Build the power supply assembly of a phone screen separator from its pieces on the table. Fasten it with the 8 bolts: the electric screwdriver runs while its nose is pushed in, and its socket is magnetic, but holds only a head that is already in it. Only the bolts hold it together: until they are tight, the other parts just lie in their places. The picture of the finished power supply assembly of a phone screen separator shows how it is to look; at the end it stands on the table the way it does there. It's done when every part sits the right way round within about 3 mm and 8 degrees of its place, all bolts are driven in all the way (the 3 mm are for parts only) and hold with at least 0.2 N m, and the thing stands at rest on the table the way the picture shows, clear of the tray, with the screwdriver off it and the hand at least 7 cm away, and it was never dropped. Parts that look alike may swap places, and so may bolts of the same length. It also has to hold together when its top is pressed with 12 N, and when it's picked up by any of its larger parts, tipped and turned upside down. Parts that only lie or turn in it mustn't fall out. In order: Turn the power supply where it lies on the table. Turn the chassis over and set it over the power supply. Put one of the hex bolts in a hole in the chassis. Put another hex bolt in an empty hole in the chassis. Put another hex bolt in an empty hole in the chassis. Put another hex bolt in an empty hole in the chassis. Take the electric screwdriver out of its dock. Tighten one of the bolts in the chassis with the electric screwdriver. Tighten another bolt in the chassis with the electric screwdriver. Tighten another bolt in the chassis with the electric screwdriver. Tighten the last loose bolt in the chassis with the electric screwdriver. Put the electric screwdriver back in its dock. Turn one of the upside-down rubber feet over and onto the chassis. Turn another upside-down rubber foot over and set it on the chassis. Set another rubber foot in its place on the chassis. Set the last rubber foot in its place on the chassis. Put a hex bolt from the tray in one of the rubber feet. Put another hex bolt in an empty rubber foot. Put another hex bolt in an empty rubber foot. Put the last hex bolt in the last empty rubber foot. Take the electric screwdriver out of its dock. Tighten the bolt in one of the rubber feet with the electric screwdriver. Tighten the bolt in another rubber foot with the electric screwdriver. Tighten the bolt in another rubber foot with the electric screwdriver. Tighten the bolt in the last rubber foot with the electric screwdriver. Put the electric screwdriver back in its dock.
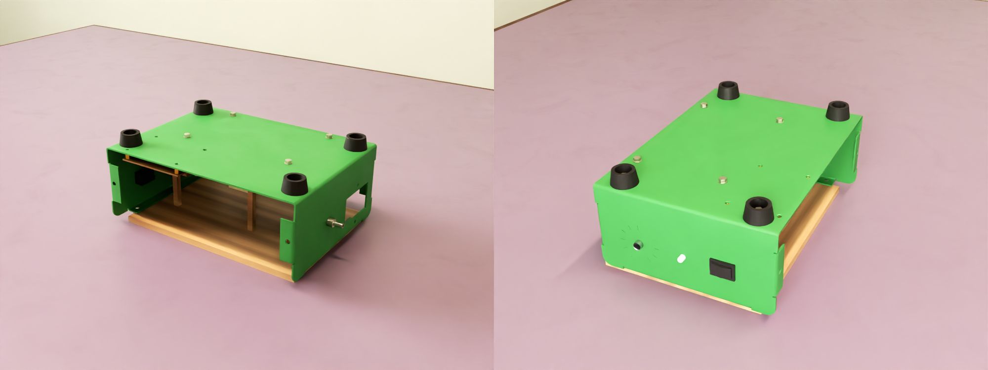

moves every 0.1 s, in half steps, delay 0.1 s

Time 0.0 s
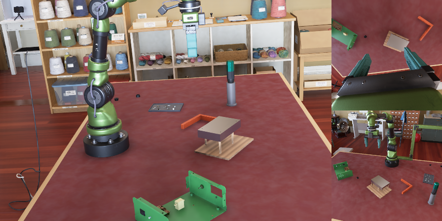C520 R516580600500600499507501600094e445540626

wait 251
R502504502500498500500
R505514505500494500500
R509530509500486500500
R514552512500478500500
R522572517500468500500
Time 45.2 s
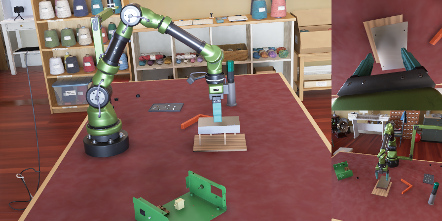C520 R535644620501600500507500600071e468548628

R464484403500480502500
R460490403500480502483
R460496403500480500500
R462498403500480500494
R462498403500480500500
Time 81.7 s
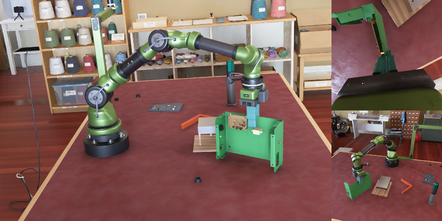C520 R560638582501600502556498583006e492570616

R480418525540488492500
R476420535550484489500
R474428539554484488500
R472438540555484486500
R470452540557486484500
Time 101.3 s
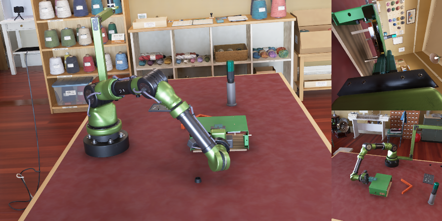C520 R535650609512493599499400493007e483596576

hold
hold
hold
R500500500
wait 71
R501500496
R500500490
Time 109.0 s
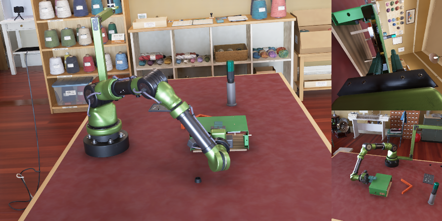C520 R535650609512493599499400493026e483596576

R497500479
R495498467
R494492459500498500500
R492484458498496498503
R487474480491492491500
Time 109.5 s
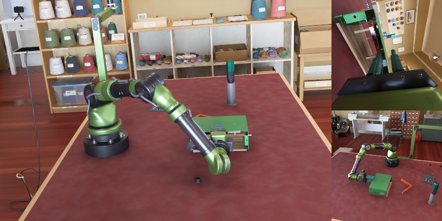C520 R534649602511493599499400493026e480598573

R480466511484486485496
R473464546475478478500
R470464576470472471489
R466468590467468467500
R463472596467468465494
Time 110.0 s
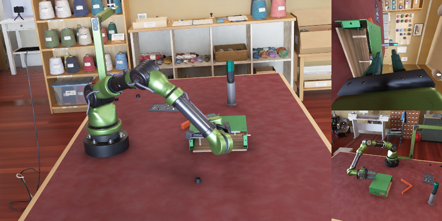C520 R528641608496509599483402509022e478585577

R463474598471468463500e491408575
R463478598473466464497
R463480598475466464500
R465482598477466464500
R465486598479466464500
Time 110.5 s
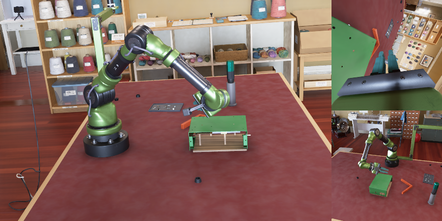C520 R518634634476540589447418522013e474562596

R467490598479468464500
R467494596481468467500
R469498596483466467503
R471502597483466467500
R473506599483466467500
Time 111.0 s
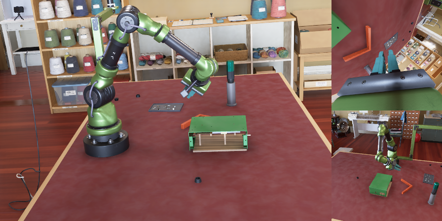C520 R510632660468564570419444514013e466549614

R471512599483466467495
R469518598482464469500
R473520599482464469500
R475522597482464469505
R475524597480464469500
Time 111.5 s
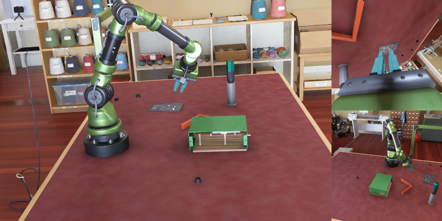C520 R502636686470583548405471491011e462545628

R475528595479464468500
R476532593476464470500
R478534590474464470500
R479538588472464469500
R477542587470464469500
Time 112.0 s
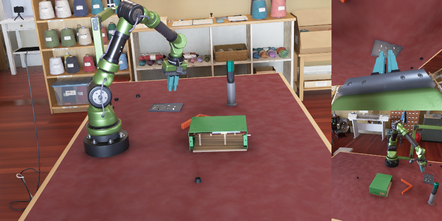C520 R496642709482595524407491465011e467549644

R479544586468464471500
R482546580468466471500
R484544564473474476500
R487538549478480483500
R494528527487488490500
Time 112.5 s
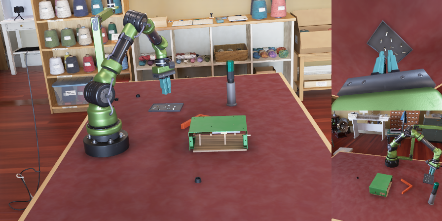C520 R489655733507599492423501436011e467561672

R498518512495494495500
R500508502
hold
hold
hold
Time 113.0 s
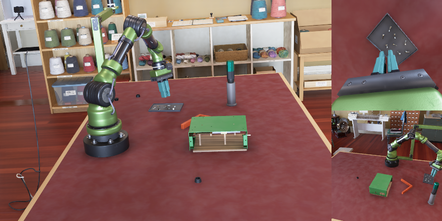C520 R488659737513598487427500432011e466566678

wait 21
R502502498
R505504495
R508508489500502500500
R513516482
R518522476500502498500
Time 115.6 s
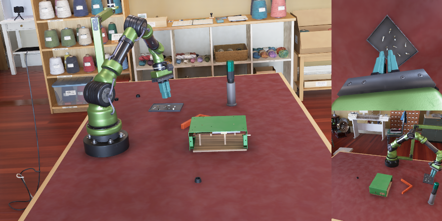C520 R490660735513598487426500432011e466566677

R518526476500504498500
R515526482500504500500
R508524489
R503520494
R500516498
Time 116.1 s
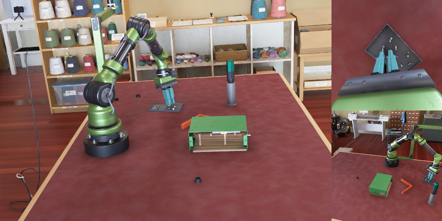C520 R493667731513598486425501434011e469567676

R500512500
R500508502
hold
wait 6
R500500500500500500489
hold
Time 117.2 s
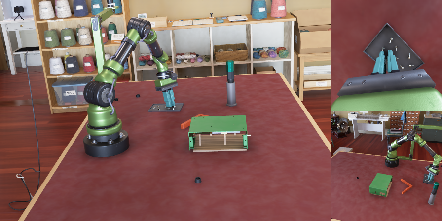C520 R493669731513598486425501434011e470568677

hold
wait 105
R500500500500500500514
R500500500500500500505
hold
hold
